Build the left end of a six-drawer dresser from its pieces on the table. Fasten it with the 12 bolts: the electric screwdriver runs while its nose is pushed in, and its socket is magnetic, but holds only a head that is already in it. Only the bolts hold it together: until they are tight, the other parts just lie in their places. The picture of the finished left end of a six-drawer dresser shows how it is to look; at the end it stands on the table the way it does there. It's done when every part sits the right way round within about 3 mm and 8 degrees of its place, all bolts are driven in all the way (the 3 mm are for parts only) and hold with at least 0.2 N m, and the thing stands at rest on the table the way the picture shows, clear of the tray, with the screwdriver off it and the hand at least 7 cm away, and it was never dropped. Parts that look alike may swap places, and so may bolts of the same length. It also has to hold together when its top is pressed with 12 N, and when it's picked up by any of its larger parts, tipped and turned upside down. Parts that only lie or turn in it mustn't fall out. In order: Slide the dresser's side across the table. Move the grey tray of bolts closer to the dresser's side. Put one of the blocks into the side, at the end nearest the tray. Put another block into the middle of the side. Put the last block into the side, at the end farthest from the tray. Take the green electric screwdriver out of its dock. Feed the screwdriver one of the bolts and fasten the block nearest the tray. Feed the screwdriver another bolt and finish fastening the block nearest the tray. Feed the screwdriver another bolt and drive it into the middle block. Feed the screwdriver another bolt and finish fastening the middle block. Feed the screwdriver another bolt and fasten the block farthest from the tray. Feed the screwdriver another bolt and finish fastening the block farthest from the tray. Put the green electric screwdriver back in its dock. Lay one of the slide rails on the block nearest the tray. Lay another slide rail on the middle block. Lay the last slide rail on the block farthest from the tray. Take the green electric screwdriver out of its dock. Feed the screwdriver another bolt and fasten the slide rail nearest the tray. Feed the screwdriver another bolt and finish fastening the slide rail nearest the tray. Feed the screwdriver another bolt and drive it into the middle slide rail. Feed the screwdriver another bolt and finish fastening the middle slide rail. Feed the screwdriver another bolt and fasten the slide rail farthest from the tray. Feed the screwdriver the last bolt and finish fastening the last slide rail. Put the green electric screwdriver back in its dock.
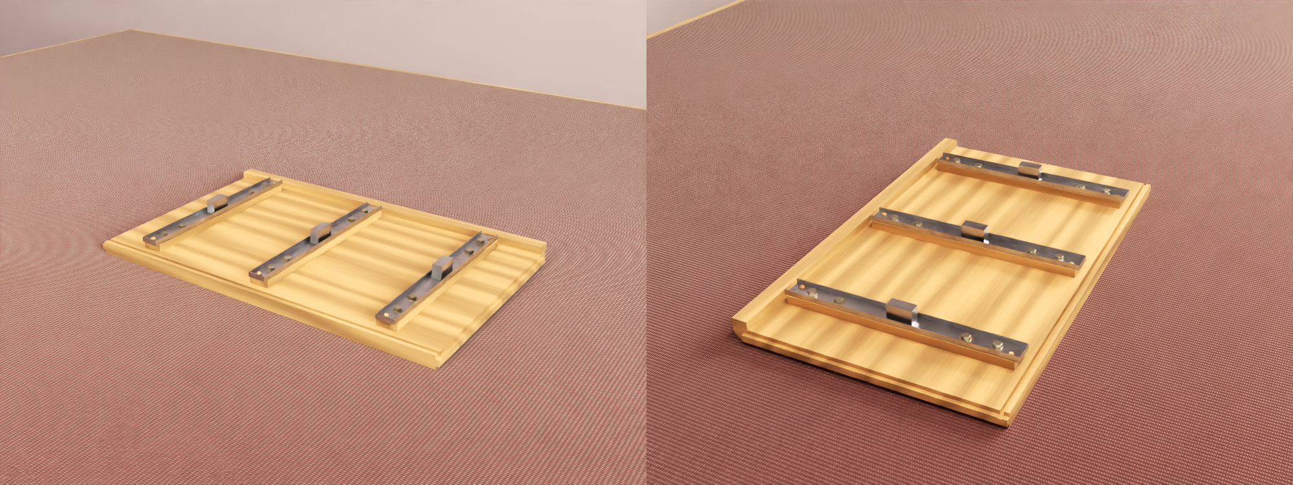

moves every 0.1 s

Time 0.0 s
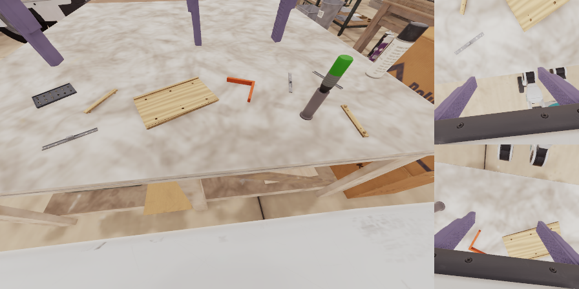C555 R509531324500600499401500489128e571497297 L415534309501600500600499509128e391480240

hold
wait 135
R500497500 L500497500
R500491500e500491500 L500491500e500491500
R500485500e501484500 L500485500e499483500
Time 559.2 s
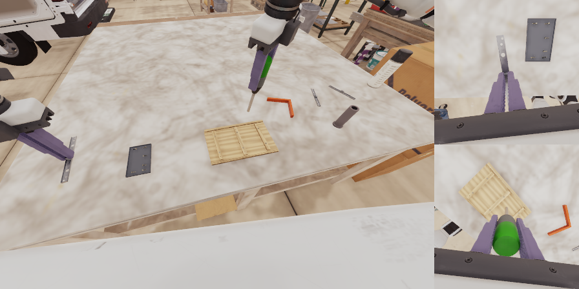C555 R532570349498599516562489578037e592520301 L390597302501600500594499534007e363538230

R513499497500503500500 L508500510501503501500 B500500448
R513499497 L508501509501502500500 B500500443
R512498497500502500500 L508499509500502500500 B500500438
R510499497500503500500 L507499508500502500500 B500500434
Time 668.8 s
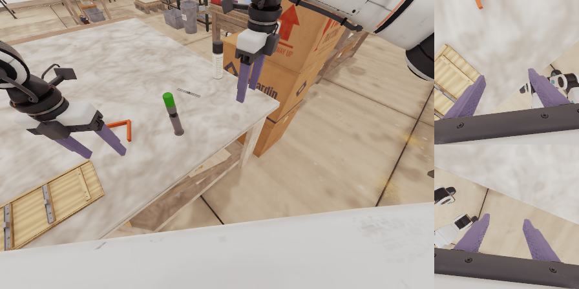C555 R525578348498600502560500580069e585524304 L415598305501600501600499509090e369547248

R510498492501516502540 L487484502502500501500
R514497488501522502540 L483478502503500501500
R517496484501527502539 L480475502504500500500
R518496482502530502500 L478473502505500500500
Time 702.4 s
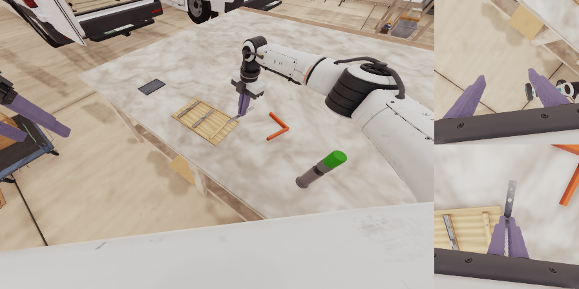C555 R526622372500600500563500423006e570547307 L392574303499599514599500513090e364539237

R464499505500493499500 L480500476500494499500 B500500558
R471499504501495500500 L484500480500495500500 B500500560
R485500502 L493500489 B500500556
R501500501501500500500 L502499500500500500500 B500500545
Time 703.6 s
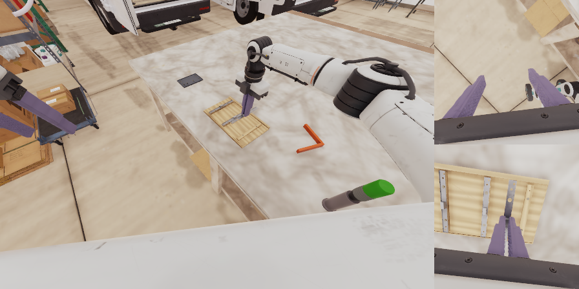C555 R532622371501600500561500421006e572547308 L395574307499599514600499509090e365540238

R500500500
hold
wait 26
R501500501
R502500502
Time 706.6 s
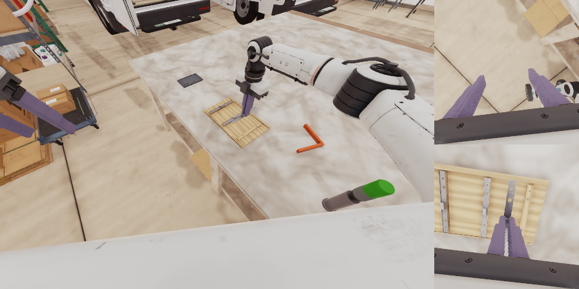C555 R532622371501600500561500421006e572547308 L395574307499599515600499508090e365540238

R502500502
R502501502
R502501502
R502501502
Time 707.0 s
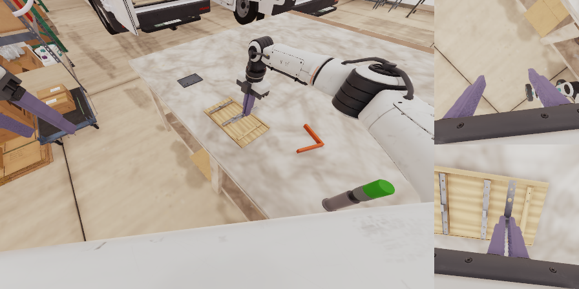C555 R533622372501600500561500421006e572547308 L395574307499599515600499508090e365540238

R501500502
hold
hold
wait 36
R501501498
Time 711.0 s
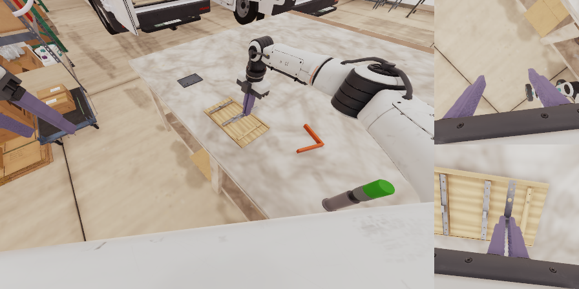C555 R533622373501600501561500421006e571547308 L395574307499599515600499508090e365540238

R503504495
R507509489
R510513483
R510516480
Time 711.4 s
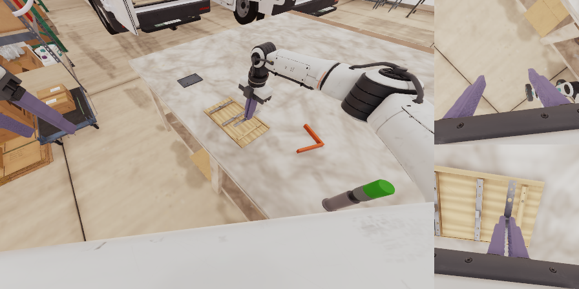C555 R536626368501600501561500421006e579549306 L395574307500599515600499508090e365540238

R509518480
R507518485
R504517492
R502512497
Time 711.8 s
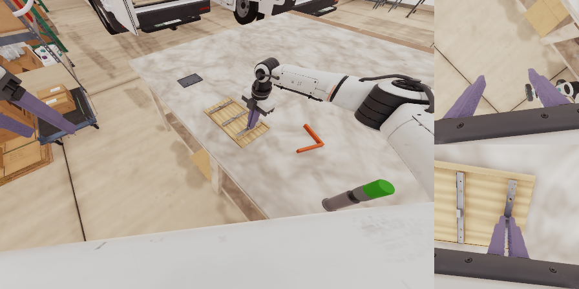C555 R539634362501600501561500421006e586552304 L395574307500599515600499508090e365540238

R501507499
R500503499
hold
hold
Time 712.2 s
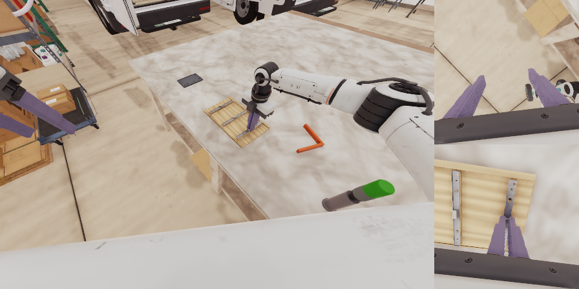C555 R539636361501600500561500421006e586553303 L395574306499599515600499508090e365540238

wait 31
R500501500
R500503500
R500503500
R500502500
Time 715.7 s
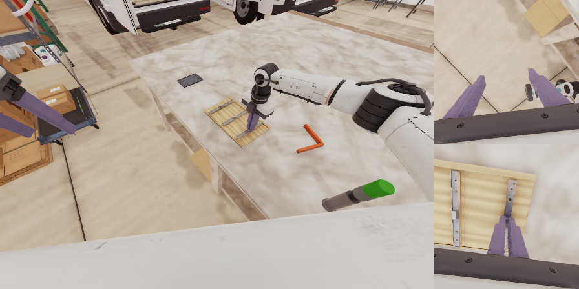C555 R539637361501600500561500421006e585554303 L395574306499599515600499508090e365540238

R501502500
R501502500
R500502500
R500502500
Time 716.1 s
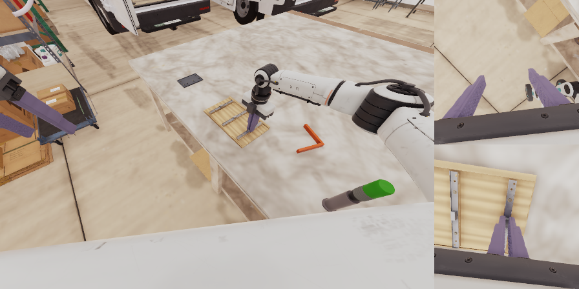C555 R539637361501600500561500421006e585554303 L395574307499599515600499508090e365540238

hold
hold
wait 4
R501500501
R503501503
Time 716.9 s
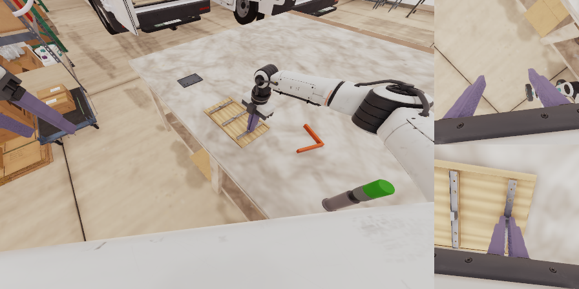C555 R540638361501600500561500421006e585554303 L395574307499599515600499508090e365540238

hold
R502502502
R500502501
R496502499501500500500
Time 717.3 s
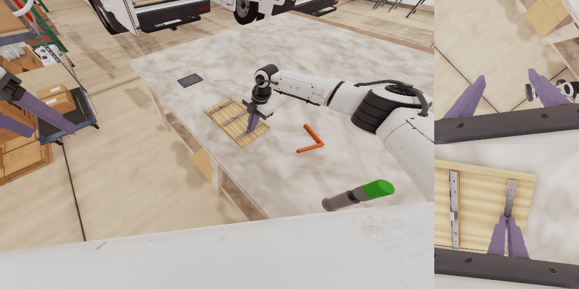C555 R540638362500600500561500421006e585554304 L395574307499599515600499508090e365540238

R494502498
R495502499500500500500
R499502499
R503502498
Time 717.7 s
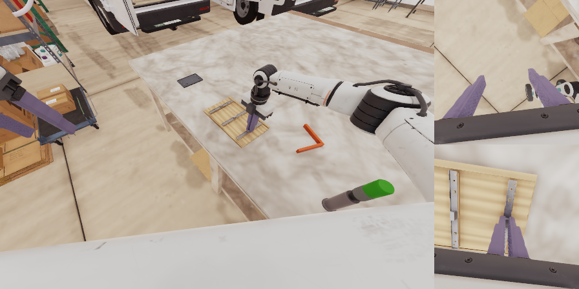C555 R539638361501600500561500421006e585554303 L395574307499599515600499508090e365540238

R505502498
hold
R501503500
R497504503499501500500
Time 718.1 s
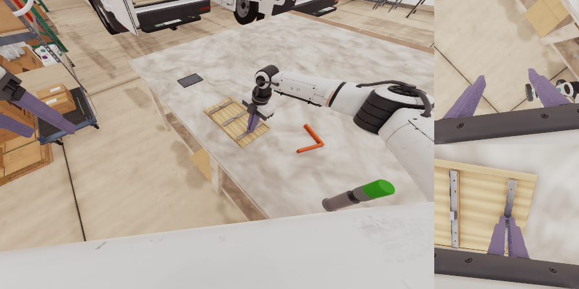C555 R540638361500600501561500421006e586554303 L395574307500599515600499508090e365540238

R496504504
hold
R498504501
R500503497
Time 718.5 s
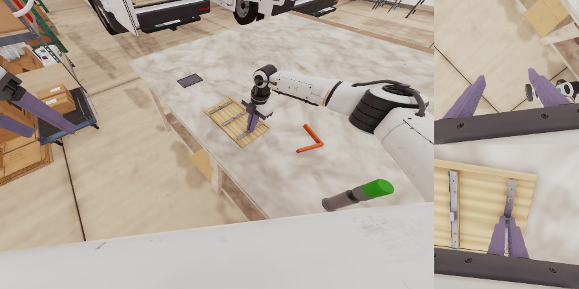C555 R539638362501600500561499421006e584554304 L395574307499599515600499508090e365540238

R500502495
R500502496500500500500
R500503499
R501503504499499499500
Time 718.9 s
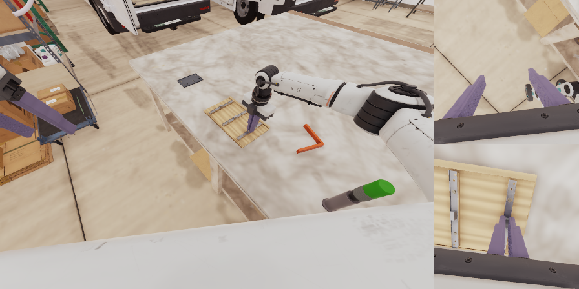C555 R540638361500600501561501421006e586554303 L395574307499599515600499508090e365540238

R501503505
R501503505
R500503502
R497503497501501500500
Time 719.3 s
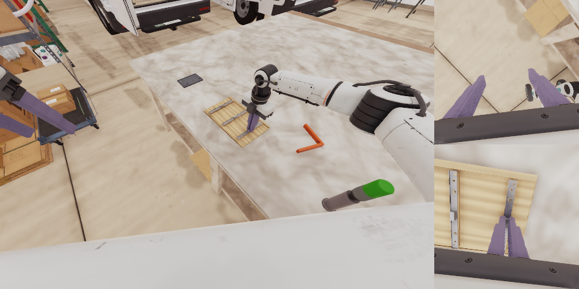C555 R540638362501600500562500421006e585554304 L395574307499599515600499508090e365540238

R496503495
hold
R499503498
R504503501
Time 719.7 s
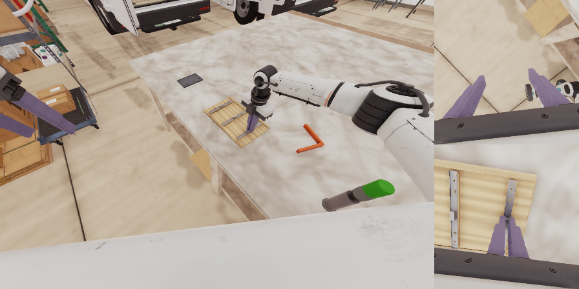C555 R539638361501600501561501421006e586554303 L395574307499599515600499508090e365540238

R505503501499501501500
hold
R503504501
R501504501500500499500
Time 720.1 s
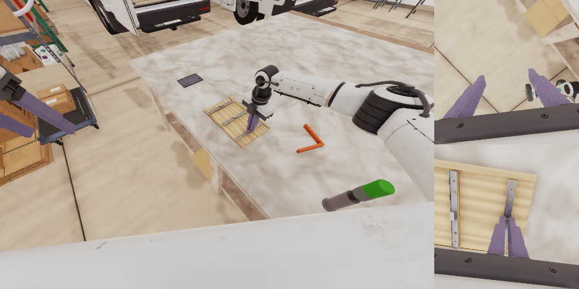C555 R539638361500600501561501420006e586555303 L395574307500599515600499508090e365540238

R500504500
hold
hold
hold
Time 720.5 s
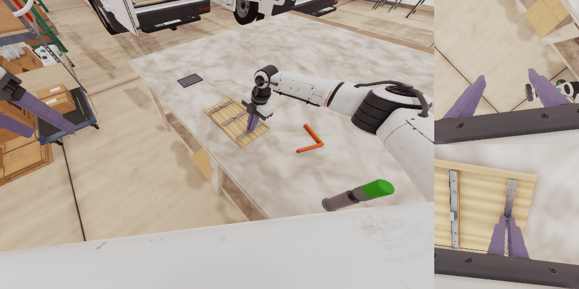C555 R539638361500600501561500421006e585555303 L395574307499599515600499508090e365540238

Re499513497
hold
R501504500500500500515
hold
hold
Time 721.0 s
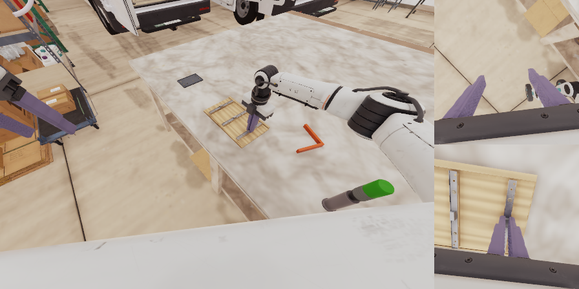C555 R539638361500600501561500421006e585558303 L395574307500599515600499508090e365540238

hold
R500503500
hold
R500498501
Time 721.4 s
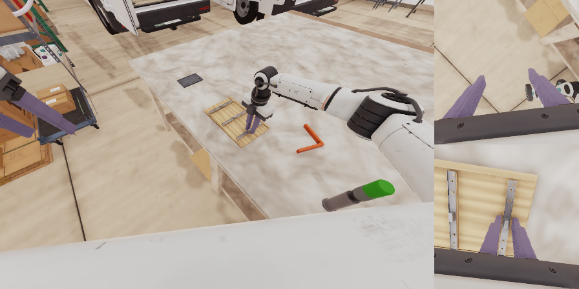C555 R539639361500600500561500421021e585558302 L395574306499599515600499508090e365540238

R500496501
R500492500500500500540
R500484500500500500540
R500475501500500500540
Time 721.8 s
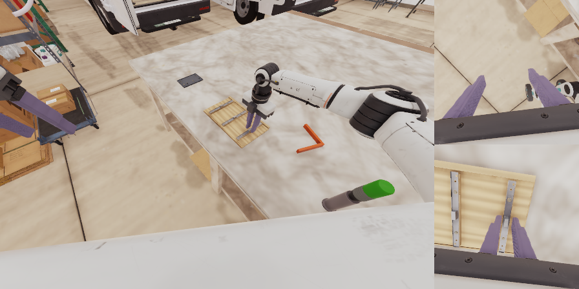C555 R539635361500600501561500421021e586556302 L395574307499599515600499508090e365540238

R500469501500500500540
R500469500500500500540
R500476500499500500528
R500485500
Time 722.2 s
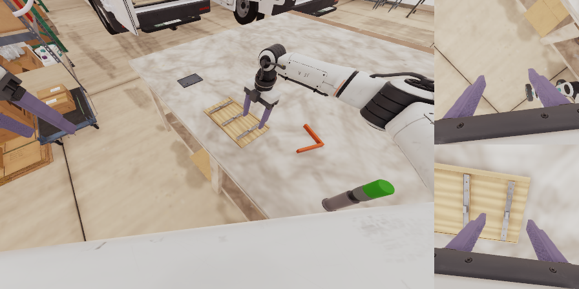C555 R539622362500600501561500421089e588551303 L395574307499599515600499508090e365540238

R500493500
hold
hold
hold
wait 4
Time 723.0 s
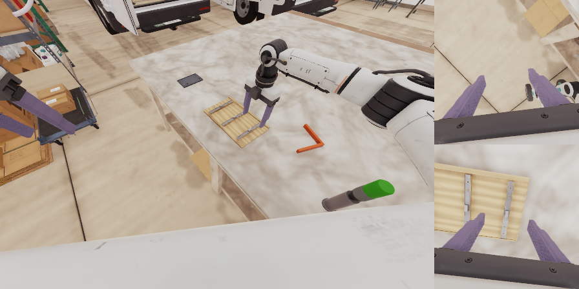C555 R539621361500600500561500421089e588550303 L395574307499599515600499508090e365540238

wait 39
R501500500500500500538
R505498499501502500500
R511495497501504500500
R519491495500507501500
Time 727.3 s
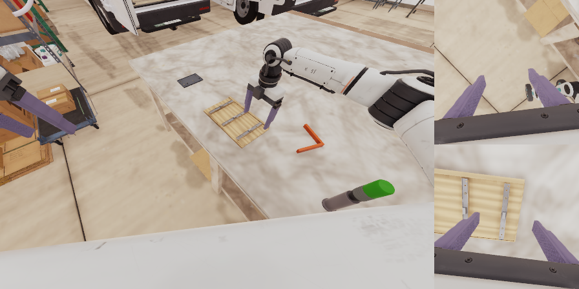C555 R543619361500600501557501418121e590549302 L395574307500599515600499508090e365540238

R527488494500510501500
R537485491500513501500
R543482488500515502500
R544481486500516502500
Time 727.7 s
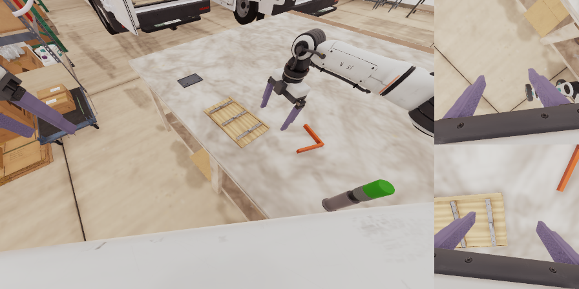C555 R560612356498600502539503408127e604547295 L395574307500599515600499508090e365540238

R543482484500517501500
R541480483500517501500
R540479481500517501500
R539479479500517502500
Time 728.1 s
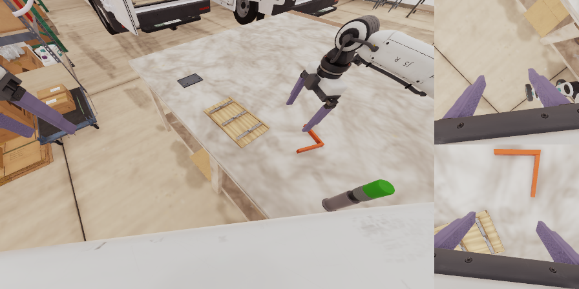C555 R578603348496600504513504401127e618543283 L395574307500599515600499508090e365540238

R538480478500517502500
R537479476500518501500
R535478474500518501500
R533477472501518501500
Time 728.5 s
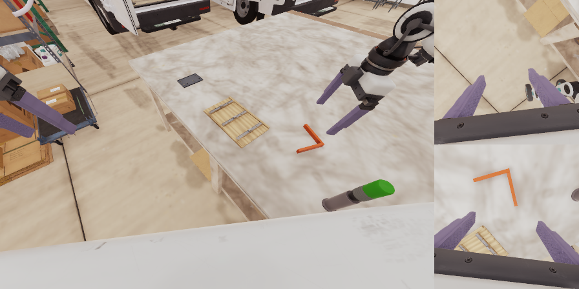C555 R594593337495600507485506401127e629540268 L395574306500599515600499508090e365540238

R532476470501519501500
R530476468501519501500
R528477467501519501500
R525476466501520501500
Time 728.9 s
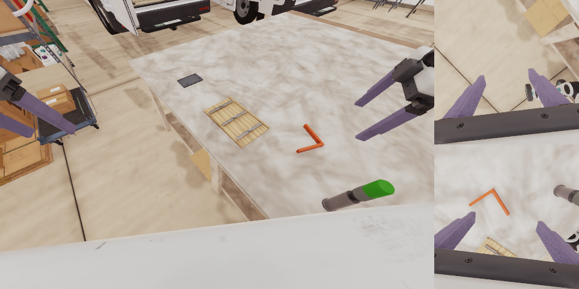C555 R607582323497599511456508411127e636536250 L395574307500599515600499508090e365540238

R523476467501519501500
R518480470500517501500
R514485475500514500500
R510490483500509500500
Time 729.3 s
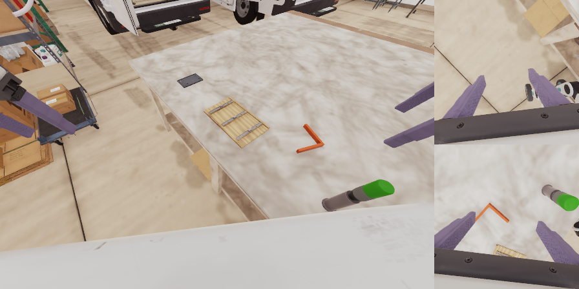C555 R615574311499599513435510424127e638534235 L395574307500599515600499508090e365540238

R505494489500505500500
R502497495
R500499499499501500500
hold
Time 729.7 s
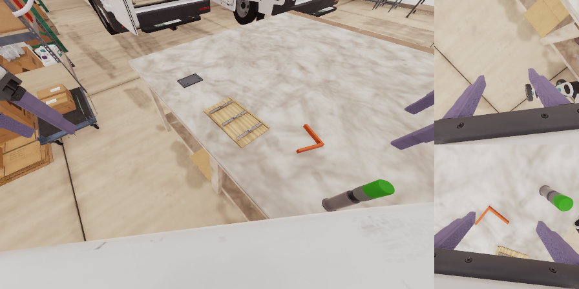C555 R616573309499599513433509427127e638534232 L395574307499599515600499508090e365540238

hold
hold
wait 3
B496500503
R498500503500499500500 L497500497500499500500 B487500510
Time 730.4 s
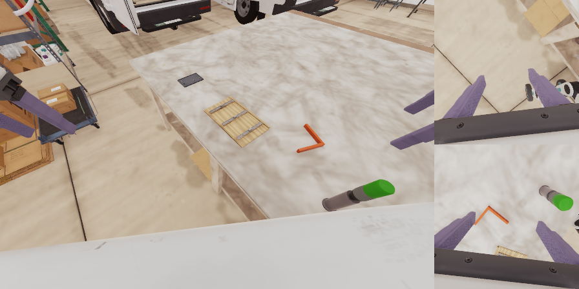C556 R616573309499599513433509426127e638534232 L395574306499599514600499509090e365540238

R493499507501498500500 L493499491500498500500 B474500519
R489499510501497500500 L490499486500497500500 B461499527
R487499511500496500500 L488499485501497500500 B451498534
R488499511500497500500 L489499486501497500500 B445498540
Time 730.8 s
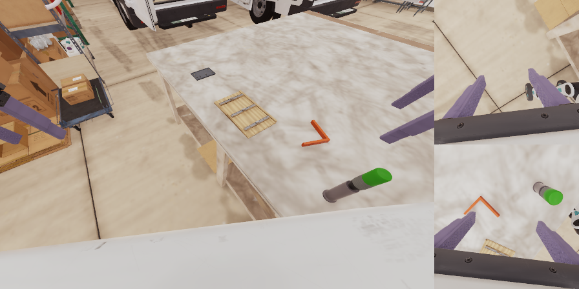C555 R611573314498599512437509423127e638535240 L391574301499599515599499513090e364539237

R490500510501498500500 L491500488500497500500 B441498543
R492500508501498500500 L493500492 B439498544
R495500504 L497499495500499500500 B440497543
R500500501 L500500499 B445497540
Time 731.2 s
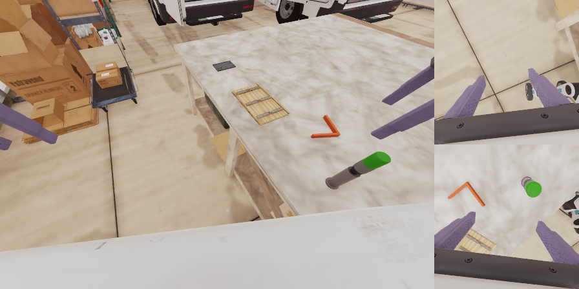C555 R608573317498599513438509422127e637535245 L388574298498599515599499516090e363538232

R504501498 L503500503 B453498535
R507501495500501500500 L506501508499501500500 B462499528
R509501492500503500500 L508501511499503500500 B474500520
R512501489500503500500 L511500514500504500500 B486500510
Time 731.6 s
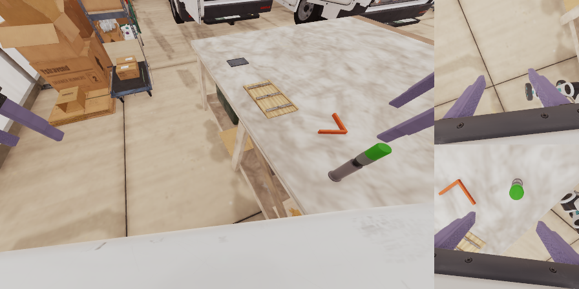C555 R611573314499599514436510424127e638535240 L391574302499599515599499513090e363539232

R514501488499503500500 L512500516500503500500
R512501489499503500500e501502486 L511501514499503500500
R508500492500503500500 L508501509
R503499495 L503500504500501500500
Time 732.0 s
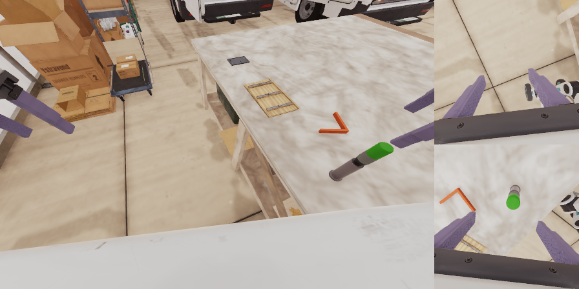C555 R616572309499599514433510426127e638534233 L395574306500599514600499509090e365540237

hold
L500500500
R501501500
hold
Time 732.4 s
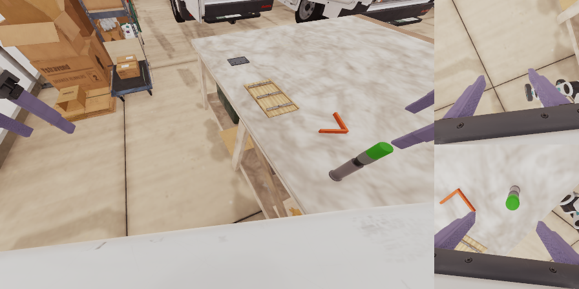C555 R616572309499599514433510426127e638534232 L395574306500599514600499509090e365540238

L500500500
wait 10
R500502500500500500460
R501506499498500500460
R503512497496500500460
